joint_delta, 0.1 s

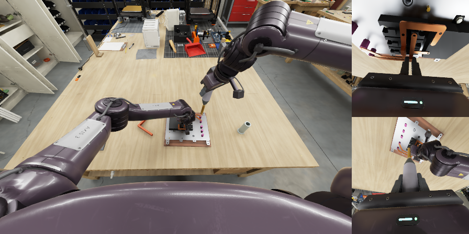R joints 117 47 -102 113 -72 6 128, 513 -135 366, 33 19 -93, -50 87 0, 36. L joints 70 0 -106 63 -45 -42 143, 592 -61 62, 59 0 -81, 2 100 1, 7. Torso joints 785. Base. Head 0 55. Camera 129 -2 725, 57 0 -82, 0 -100 0

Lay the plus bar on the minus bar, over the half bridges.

R501501501501499501501464 L499500499500503500500493 B500500500
